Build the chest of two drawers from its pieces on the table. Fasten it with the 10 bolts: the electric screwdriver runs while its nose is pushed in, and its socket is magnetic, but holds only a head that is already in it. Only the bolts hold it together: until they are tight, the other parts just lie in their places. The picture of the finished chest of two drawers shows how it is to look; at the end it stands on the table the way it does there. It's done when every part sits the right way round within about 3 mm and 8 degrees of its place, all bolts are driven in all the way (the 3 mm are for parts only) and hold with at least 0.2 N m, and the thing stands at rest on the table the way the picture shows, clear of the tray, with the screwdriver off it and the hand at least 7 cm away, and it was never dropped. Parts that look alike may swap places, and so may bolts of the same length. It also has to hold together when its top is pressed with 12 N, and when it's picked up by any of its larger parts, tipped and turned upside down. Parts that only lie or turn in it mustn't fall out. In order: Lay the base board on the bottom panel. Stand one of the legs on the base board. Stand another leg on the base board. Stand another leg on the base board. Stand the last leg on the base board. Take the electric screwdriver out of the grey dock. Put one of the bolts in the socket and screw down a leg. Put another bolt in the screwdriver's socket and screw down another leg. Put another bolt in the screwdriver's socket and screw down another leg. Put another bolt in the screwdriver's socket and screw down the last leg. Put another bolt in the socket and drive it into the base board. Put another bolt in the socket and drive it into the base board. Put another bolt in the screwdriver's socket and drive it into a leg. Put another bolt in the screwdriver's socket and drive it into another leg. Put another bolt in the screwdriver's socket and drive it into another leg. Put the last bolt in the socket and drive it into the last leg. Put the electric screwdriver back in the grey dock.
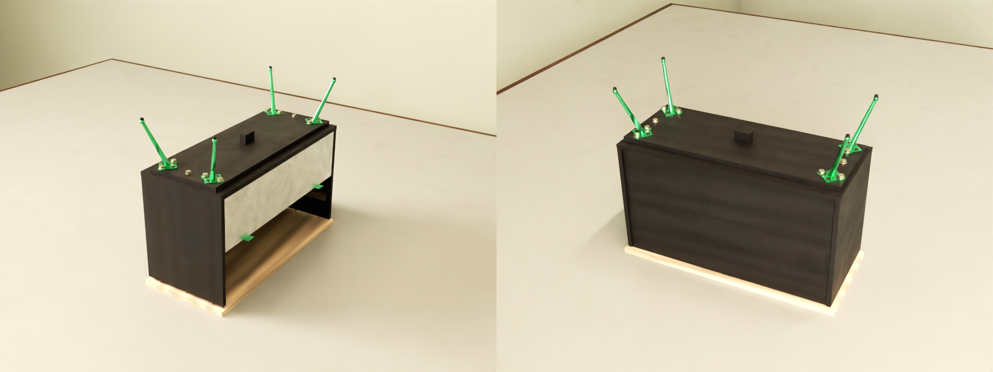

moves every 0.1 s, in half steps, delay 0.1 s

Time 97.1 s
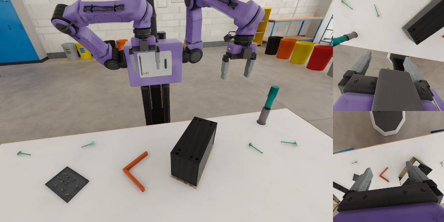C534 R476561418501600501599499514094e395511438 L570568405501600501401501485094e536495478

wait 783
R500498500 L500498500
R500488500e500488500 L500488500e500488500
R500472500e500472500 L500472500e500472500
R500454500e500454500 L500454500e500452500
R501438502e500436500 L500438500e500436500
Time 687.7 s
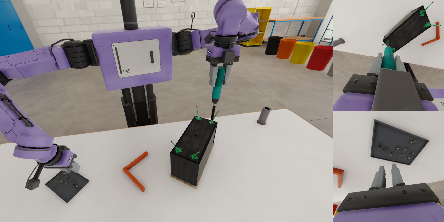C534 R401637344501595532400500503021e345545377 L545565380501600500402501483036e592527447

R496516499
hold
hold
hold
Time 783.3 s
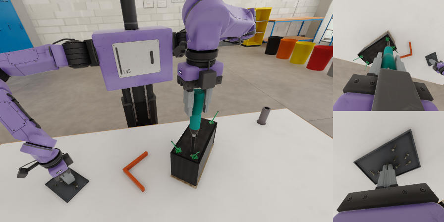C534 R396648340505600505431500572002e341544382 L517564337500600500404501470037e566520405

R517442505512522504500 L447442513499518498500e473470489
R532448507520538510500e521480463 L412442521500528500500
R546456505529554515500 L387444524500538500500
R554464504534562518500 L375448524500542500500
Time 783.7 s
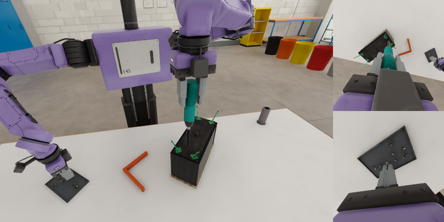C534 R398640341504599509438495578002e341543383 L511557339501600500403501477037e562516404

R560466506537568521500e564466418 L370448523500544500500
R561464510537568521500 L372448527500542500500
R562462512536568523500 L378448527500540500500e423474475
R564460511537568525500e570470434 L392458526498536501500
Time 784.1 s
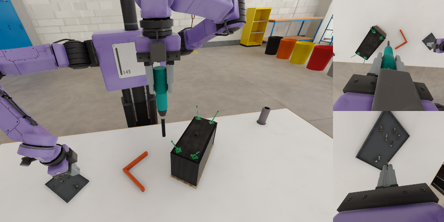C534 R407635342500596527469474592002e350538370 L492549342501600500400501500037e551511399

R567462510535568528500 L419482518498528501500
R569466509535568528500 L446506511500518500500
R571464508534566530500
R571462508535566532500 L488508502501504502500
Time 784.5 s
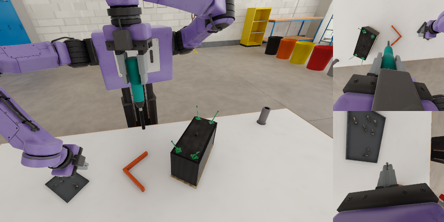C534 R417629344501589546508454589002e361533360 L477545346501600499401501517037e542509396

R571460508536564534500
R571458508536564534500 L501498502
R573456508536562536500e568492471
R575456507536562536500
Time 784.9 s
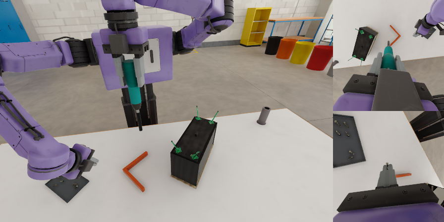C534 R430621345505578563550444565002e376529352 L476546346500600500402501519037e541510395

R579454506539560537500
R580452505540558539500
R583452506542556540500
R584452508544554539500 L501498502
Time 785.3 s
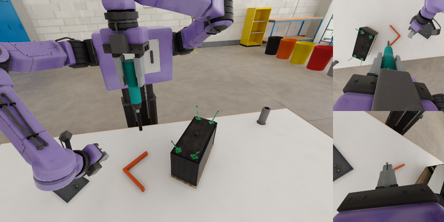C534 R440615346512567574575446537002e384528350 L476546346500600500402501519037e541510395

R586452507545554541500
R588450509547550543500
R592446507549548542500
R594444507551544541500e552524492
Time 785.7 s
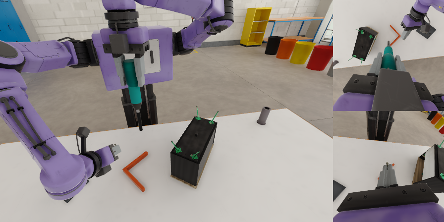C534 R454607346521551583592460501002e394529347 L476546346500600500402501519037e541510395

R593444505552540539500
R587448500549534536500
R574456499543528531500
R557466499532520523500
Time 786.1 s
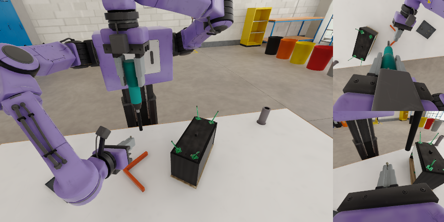C534 R468599347531533589595485473002e402532346 L476546346500600500402501519037e541510396

R534478500520512514500
R517490500
hold
hold
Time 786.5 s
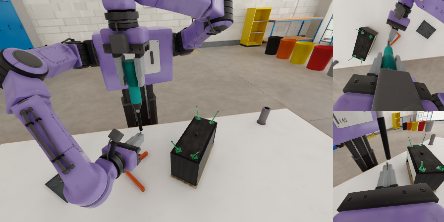C534 R476595346536523590593499463002e406535346 L476546346500600500402500519037e541510396

hold
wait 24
L499500503
L496506506500504500500
L495512508
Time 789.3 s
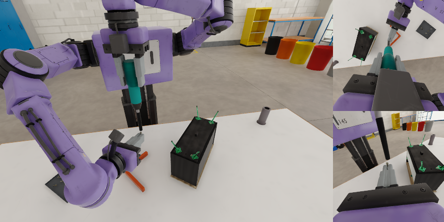C534 R476595346536523590593499463002e406535346 L476546346500600500402500519037e541510396

L495516508
R500498500 L496516506500502500500
L499512503500502500500
L499506503
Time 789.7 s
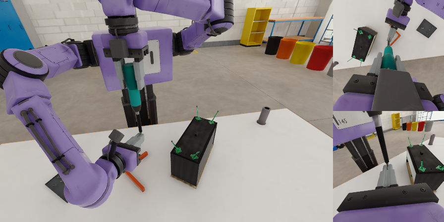C534 R476595346536523590593499463002e406535346 L475549347500600500402500521037e542512395

R501498502
L498500501500498500500
R498498501 L498498501500494500500
R498500501 L498498501500490500500
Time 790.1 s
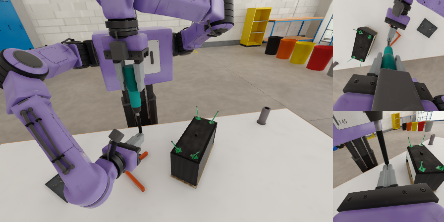C534 R476594346536523590593499463002e406535346 L475550347501600500402501521037e542512395

R500500500 L500498500498484501500
R501500502
L503498501500498500500
L501496502500510500500
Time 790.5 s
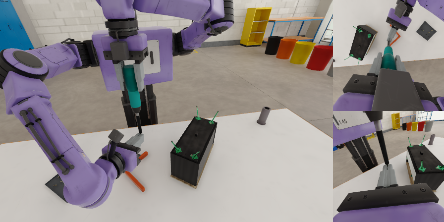C534 R476595346536523590593499463002e406535346 L475550347501600500401501514037e542511395

L500498500498518501500e502512493
L498498501497522499500
L498498501498524501500
hold
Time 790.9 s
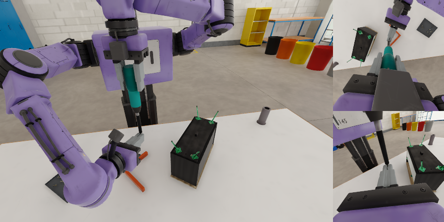C534 R476594346536523590593499463002e406535346 L475550347501600500403501523036e542512395

L500496500500502500500
L500496500500492500500
hold
hold
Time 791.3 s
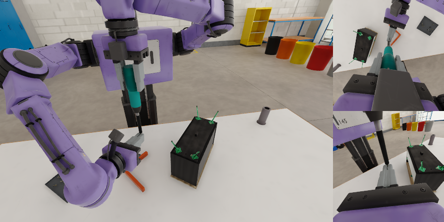C534 R476594346536523590593499463002e406535346 L475550347501600500403501525037e542512395

hold
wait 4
L501496502498500501500
hold
hold
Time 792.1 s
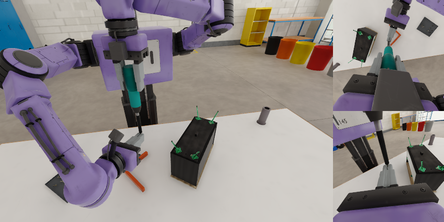C534 R476594346536523590593499463002e406535346 L475550347501600500403501524037e542512395

hold
hold
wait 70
R501502502500500500515
R501502502500500500510
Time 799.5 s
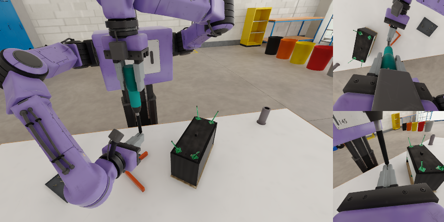C534 R476594346536523590593499463013e406535346 L475550347500600500403501524037e542512395

hold
hold
R497496491
R490490472
R484482467499500503500 L506500506
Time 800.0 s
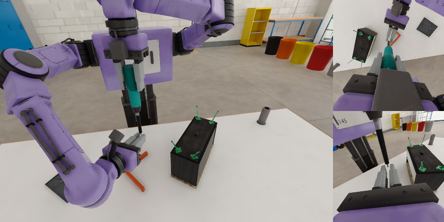C534 R476595346536523590593500463012e406535346 L475550347500600499403501524037e542512395

R483468500493498509500 L526502518
R490458544486496516500 L551506535e558506519
R507454589480494520500 L577510555
R527458611474492522500 L599512573e607514549
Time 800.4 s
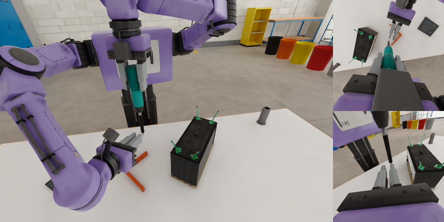C534 R473591345535527590593502463012e405531346 L478551349501600499403501524037e546512396

R553472617468492522500 L613514583
R575488607467494520500 L618514587502500499500e615518578
R595508591466496517500 L620514586
R607524574468498512500 L620516586
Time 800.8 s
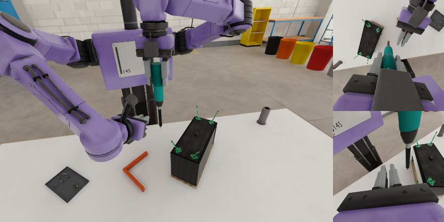C534 R480586362527543586594508466012e406514351 L494553360500600498403501524037e563514405

R618534557470500506500 L620518584e597530605
R626542542474502503503 L620520584
R634546530477502500500 L620520584
R639550520478502499494 L616520581e571542625
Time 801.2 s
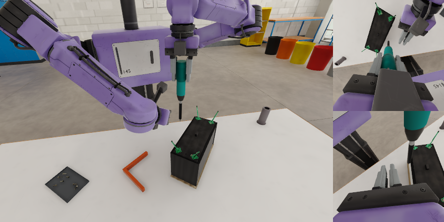C534 R497590372523558578594508466013e421510355 L513556373500600499403501524036e580519421

R640552511482502496500 L611520577
R635552504483504495495 L594528566
R626550501485504495500 L563540545
R607546502487504494500 L533544526
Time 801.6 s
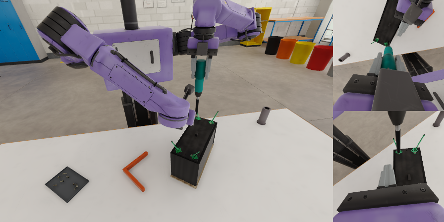C534 R518598374524566571594504465000e438517359 L531559385500600499403501524036e590526441

R576544505 L510532511
R545540507
R522538509e516536503
R512532509
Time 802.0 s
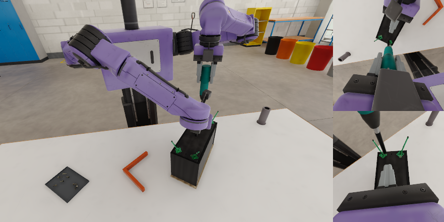C534 R532605374526569568593500464000e449526363 L535565388501600499403501524037e592529446

R505520507
L500498500
hold
hold
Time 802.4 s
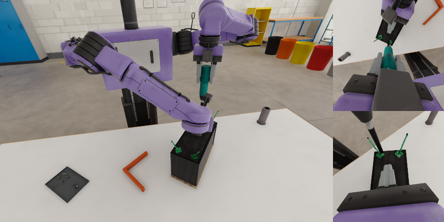C534 R534608375527569567593499463000e450529363 L535565388501600499403501524037e592529447

hold
hold
hold
hold
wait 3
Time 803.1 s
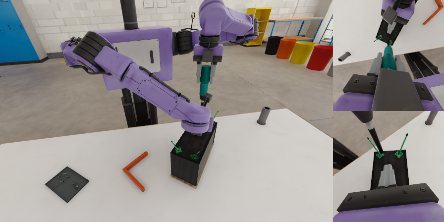C534 R534608375527569567593499463000e449529362 L535565388501600499403501524037e592529447

hold
hold
hold
hold
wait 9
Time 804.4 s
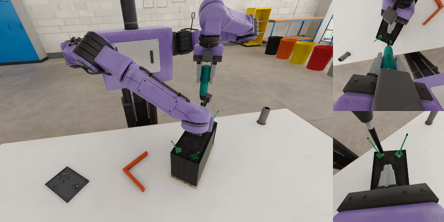C534 R534608375527569567593499463000e449529362 L535565388501600499403501524036e592529447

hold
hold
hold
hold
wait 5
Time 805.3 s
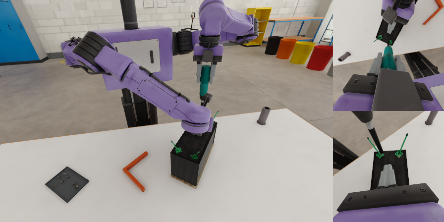C534 R534608375527569567593499463000e449529362 L535565388501600499403501524036e592529447

hold
hold
hold
hold
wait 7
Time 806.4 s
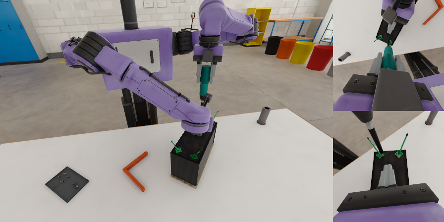C534 R534608375527569567593499463000e449529362 L535565388501600499403501524036e592529447

hold
hold
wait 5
L501502504
L501508508
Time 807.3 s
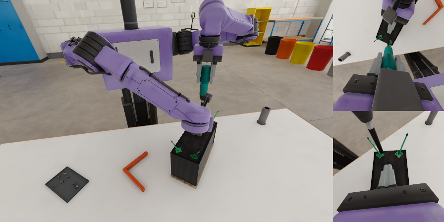C534 R534608375527569567593499463000e449529362 L535565388501600499403501524036e592529447

L502512510
L500512506
L501508502
L501504497
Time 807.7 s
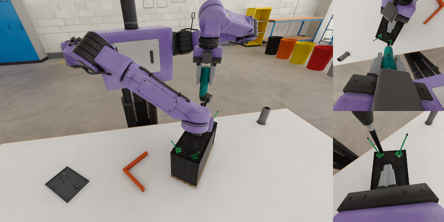C534 R534608375527569567593499463000e449529362 L535567390501600499403501524036e592530448

L502500499
L503498501
L499498504
L496498501
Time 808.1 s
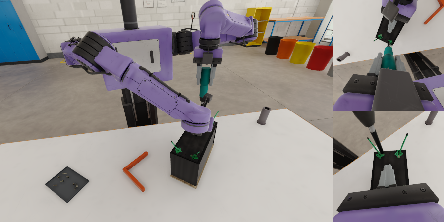C534 R534608375527569567593499463000e449529362 L535568390501600499403501524036e592530448

hold
L501500496
L503500497
L503500501
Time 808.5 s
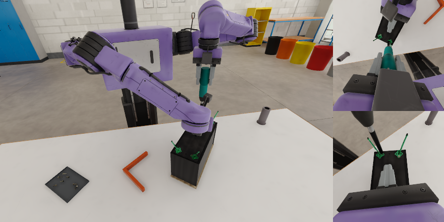C534 R534608375527569567593499463000e449529362 L535568390501600499403501524036e592530448

Le502508499
L498500501
hold
hold
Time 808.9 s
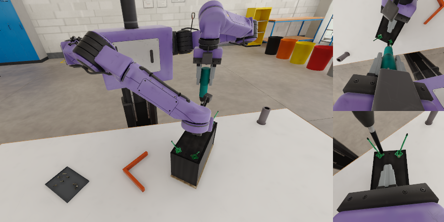C534 R534608375527569567593499463000e450529362 L535568390501600499403501524036e592531448

hold
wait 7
L500500500
L500504500
L500508500
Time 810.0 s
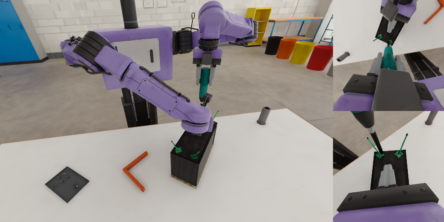C534 R534608375527569567593499463000e450529362 L535568390501600499403501524036e592531448

L499512498
L499512498
L499514498
L500514500
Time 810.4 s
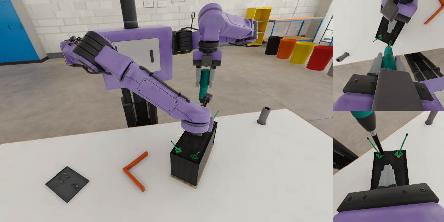C534 R534608375527569567593499463000e450529362 L535570390501600499403501524036e592532448

L500516500
R500506500
L500512500
L500512500
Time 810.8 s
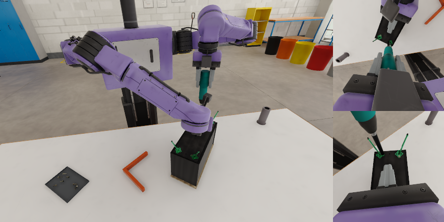C534 R533608376527569567593499463000e450529362 L535571390501600499403501524036e593532448

hold
hold
hold
L501512497
